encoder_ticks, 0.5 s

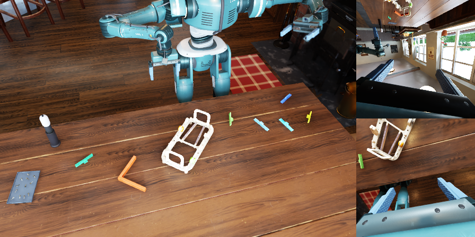R joints 59 81 -51 129 92 -100 47, 330 -330 272, 0 0 -100, 0 -100 0, 110. L joints 11 90 -5 120 -15 35 -89, 434 225 461, 46 -88 -10, 86 42 28, 110. Torso joints 436. Base. Camera 1345 -575 1074, -66 21 -72, 27 96 2
2721,2964,1472,3517,3091,911,2584,110,2170,3074,1995,3409,1880,2441,1040,110,436,0,0,2048

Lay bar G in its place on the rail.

2722,2964,1473,3517,3093,909,2583,110,2493,2847,1606,3441,2181,2032,1471,110,435,0,0,2048
